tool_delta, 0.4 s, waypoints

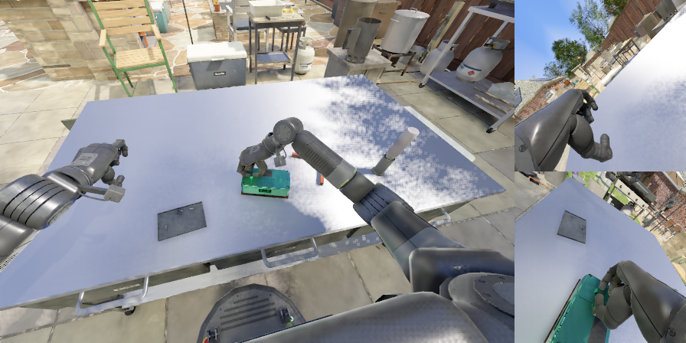R -15 536 407, -1 100 -6, -99 0 10, 0, tips 18 35 106, 19 54 108, 6 44 67, -10 41 60, -22 40 54. L -360 405 338, -10 88 45, -2 46 -89, 32, tips 16 -14 109, 16 -79 109, 6 -44 74, -10 -40 66, -22 -39 59. Base. Head -13 48. Camera 591, 1 78 63, 100 -1 0

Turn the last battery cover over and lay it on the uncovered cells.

R499498501500500504500t501503499i500497499m500500500r500500500l500500501 L500500500500500500499t500500500i500500500m500500500r500500500l500500500 B500500500
